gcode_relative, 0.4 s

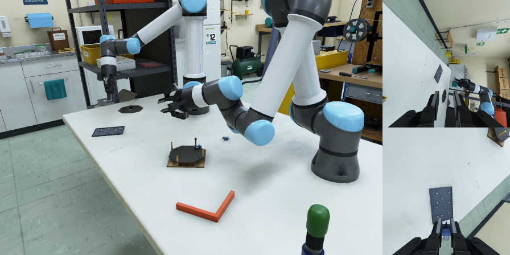R 527 -485 926, 22 34 -91, 47 79 40, 14. L 468 -15 983, 41 -86 -32, 14 -29 95, 27. Camera 917 859 1295, -50 -78 -38, -83 55 -5

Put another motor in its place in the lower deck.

T1 G91 G1 X-8.1 Y85.1 Z13.1 A8.9 B-4.8 C14.2 S0.0
T2 G91 G1 X3.9 Y-7.7 Z-5.3 A-1.8 B-0.4 C-0.3 S26.6
